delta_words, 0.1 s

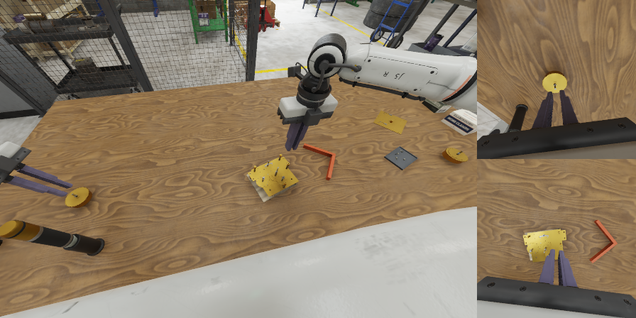R 169 395 341, 0 100 0, 98 0 20, 9. L -561 479 229, 40 91 0, -1 0 100, 18. Base. Head -12 54. Camera 563, 0 81 59, 100 0 0

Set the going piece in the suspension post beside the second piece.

R open 1 L down 3 ccw 1 tipleft 4 B500500500
